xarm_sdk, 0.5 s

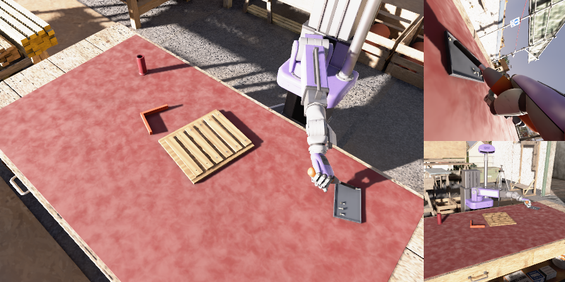R 664 391 35, 58 7 -81, 40 84 36, 0, tips 37 65 102, 19 31 73, 6 29 74, -9 26 68, -20 27 68. Base. Camera 1391 502 1092, -48 -41 -77, -64 77 0
arm.set_servo_cartesian([664.1, 391.4, 35.1, 156.1, 27.6, 143.3])
arm.set_gripper_position(0)
arm.move_thumb(36.6, 65.2, 101.8)
arm.move_index(19.4, 31.4, 73.5)
arm.move_middle(5.6, 28.9, 73.9)
arm.move_ring(-8.7, 25.9, 68.5)
arm.move_little(-20.0, 27.3, 68.3)
base.move(0.0, 0.0, 0.0)

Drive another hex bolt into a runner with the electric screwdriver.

arm.set_servo_cartesian([661.2, 391.9, 26.2, 156.1, 27.4, 143.3])
arm.move_thumb(34.7, 68.7, 100.0)
arm.move_index(21.0, 31.5, 63.5)
arm.move_middle(4.7, 28.9, 72.0)
arm.move_ring(-9.3, 28.8, 52.5)
arm.move_little(-17.1, 27.3, 53.3)
base.move(0.1, 0.1, 0.0)
